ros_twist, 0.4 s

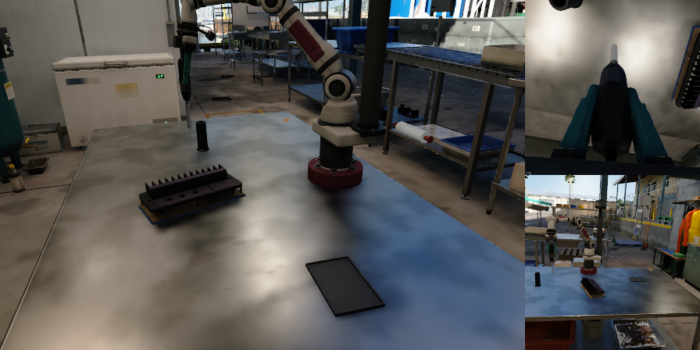R 418 -294 291, 20 4 -98, -18 98 0, 33. Camera 518 965 480, -25 -88 -40, -96 29 -2

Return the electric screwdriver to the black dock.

twist: {linear: {x: -0.075, y: -0.174, z: 0.015}, angular: {x: 0.00, y: 0.00, z: -0.62}}
gripper: {position: 0.000}
